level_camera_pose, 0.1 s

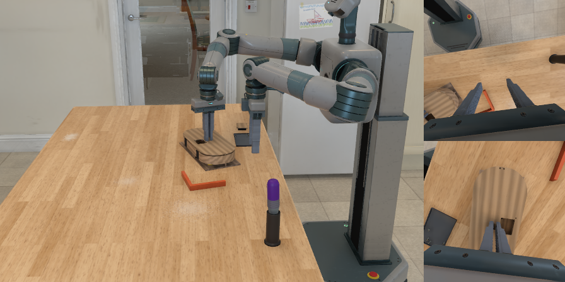R -21 731 1923, -1 100 0, -92 -1 -38, 7. L 134 620 1559, -1 100 0, 3 0 -100, 70. Base. Camera 1562, 0 36 93, 100 1 0
R495683731499600500408499462007 L534655640499600500503500400070 B500500500

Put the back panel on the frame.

R495683730499600500407500463006
